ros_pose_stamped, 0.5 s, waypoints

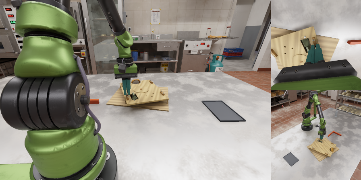R 346 -97 63, -1 -1 -100, -11 99 -1, 5. Camera -174 -122 314, 90 -2 -43, -3 -100 -1
pose: {position: {x: 0.3456, y: -0.0965, z: 0.0629}, orientation: {x: 0.056, y: -0.998, z: 0.003, w: 0.003}}
gripper: {position: 0.0049}

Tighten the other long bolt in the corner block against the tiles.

pose: {position: {x: 0.3455, y: -0.0998, z: 0.0629}, orientation: {x: -0.246, y: -0.969, z: 0.003, w: 0.002}}
gripper: {position: 0.0059}
